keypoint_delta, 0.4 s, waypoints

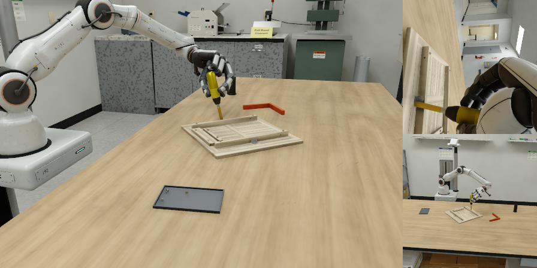R 47 277 1209, -6 61 -79, 94 -24 -25, 27, tips 20 42 176, 33 91 178, 8 90 177, -14 61 79, -31 60 72. Base. Camera 1167, 0 34 94, 100 1 0

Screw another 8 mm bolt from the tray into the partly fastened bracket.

R473508509535493489504492497t502509498i500497499m501496499r500500500l501500500 B500500500
